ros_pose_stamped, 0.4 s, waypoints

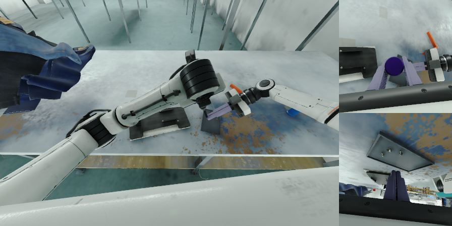R 447 -246 43, -7 78 -62, -100 -9 -1, 1. L 451 -166 184, 53 -32 -79, 8 -90 43, 37. Base. Head -6 54. Camera 143 -8 527, 58 -6 -81, -10 -99 0
right_pose: {position: {x: 0.4467, y: -0.2459, z: 0.0427}, orientation: {x: -0.665, y: 0.605, z: 0.321, w: 0.297}}
right_gripper: {position: 0.0005}
left_pose: {position: {x: 0.4511, y: -0.1659, z: 0.1844}, orientation: {x: 0.940, y: 0.099, z: 0.260, w: 0.199}}
left_gripper: {position: 0.0373}
base: {forward: 0.0000, left: 0.0000, turn_left: 0.000}
head: {pan: -0.105, tilt: 0.942}

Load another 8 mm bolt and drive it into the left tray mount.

right_pose: {position: {x: 0.4462, y: -0.2457, z: 0.0434}, orientation: {x: -0.665, y: 0.605, z: 0.321, w: 0.297}}
right_gripper: {position: 0.0155}
left_pose: {position: {x: 0.4511, y: -0.1660, z: 0.1848}, orientation: {x: 0.940, y: 0.099, z: 0.260, w: 0.199}}
left_gripper: {position: 0.0010}
